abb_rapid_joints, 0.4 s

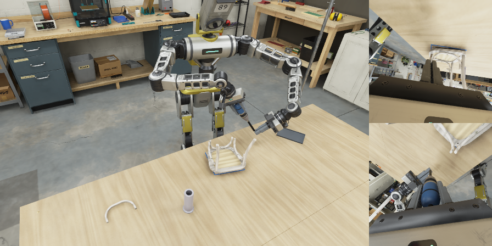R joints 80 26 -78 96 90 -64 100, 465 43 252, 9 57 -81, -51 -67 -53, 35. L joints 77 44 -104 72 144 -60 82, 482 149 116, -13 -75 -65, 99 -17 0, 3. Torso joints 433. Base. Camera 1345 -470 907, -77 20 -60, 24 97 2
T_ROB_R: MoveAbsJ [80.3,25.9,-78.4,95.7,90.5,-63.7,99.7], vmax, fine, tool0;
T_ROB_R: g_MoveTo 34.6;
T_ROB_L: MoveAbsJ [77.1,44.1,-103.7,71.6,144.0,-60.4,81.9], vmax, fine, tool0;
T_ROB_L: g_MoveTo 2.8;
Set_torso [432.7];
Set_base [0.0,0.0,0.0];

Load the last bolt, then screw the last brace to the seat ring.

T_ROB_R: MoveAbsJ [81.6,25.5,-78.6,95.4,91.4,-64.4,75.2], vmax, fine, tool0;
T_ROB_R: g_MoveTo 24.8;
T_ROB_L: MoveAbsJ [73.1,44.3,-98.2,69.7,145.8,-63.8,79.8], vmax, fine, tool0;
T_ROB_L: g_MoveTo 5.4;
Set_torso [427.5];
